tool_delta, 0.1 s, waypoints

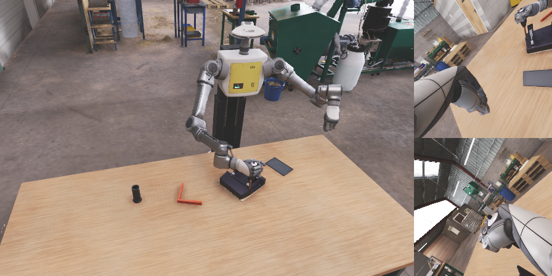R 333 912 1053, 96 -4 27, 27 -3 -96, 0, tips 22 61 117, 21 38 77, 6 37 76, -10 33 70. L 732 874 1327, 0 100 0, 16 0 99, 0, tips 19 -45 122, 20 -56 123, 7 -48 70, -11 -46 63. Base. Camera 1892, 2 58 81, 100 -4 0

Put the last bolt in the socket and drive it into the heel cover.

R499500499500500500500t502507496i501511483m500509486r499511489 L501500501501500500500t500496499i500504498m500500500r500500499 B500500500
